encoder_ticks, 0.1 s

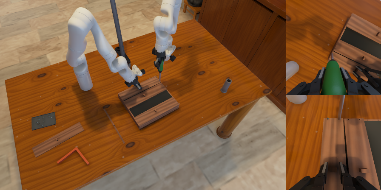R joints 17 30 -27 131 -49 10 104, 291 -16 846, -3 42 -91, 100 8 0, 27. L joints 19 7 -24 117 5 57 -75, 297 138 985, 1 1 -100, 51 -86 0, 38. Camera 1078 -391 1966, -51 27 -82, 45 89 1
2239,2395,1744,3543,1486,2161,3234,27,2260,2125,1781,3378,2101,2696,1192,38

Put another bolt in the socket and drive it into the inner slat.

2238,2395,1744,3543,1485,2161,3234,27,2257,2121,1780,3377,2098,2700,1203,0
